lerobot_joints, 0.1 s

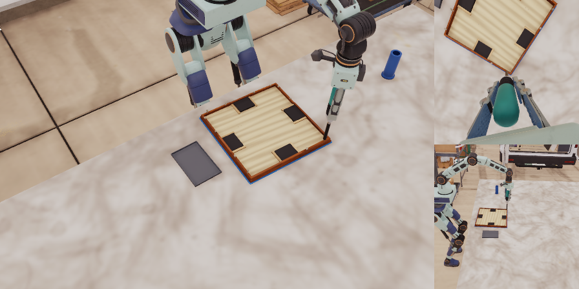R joints 7 51 8 64 -8 66 -42, 661 -28 166, 0 -1 -100, -68 73 0, 35. Torso joints 344. Base. Camera 1214 -796 1099, -53 34 -78, 56 83 -1
{"j1.pos": 6.9, "j2.pos": 50.7, "j3.pos": 8.5, "j4.pos": 64.1, "j5.pos": -7.6, "j6.pos": 65.7, "j7.pos": -41.6, "grip.pos": 25, "t1.pos": 343.5, "forward.pos": 0.0, "left.pos": 0.0, "turn_left.pos": 0.0}

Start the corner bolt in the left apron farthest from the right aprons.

{"j1.pos": 6.9, "j2.pos": 50.6, "j3.pos": 8.5, "j4.pos": 64.2, "j5.pos": -7.6, "j6.pos": 65.8, "j7.pos": -41.5, "grip.pos": 0, "t1.pos": 343.7, "forward.pos": 0.0, "left.pos": -0.1, "turn_left.pos": 0.0}
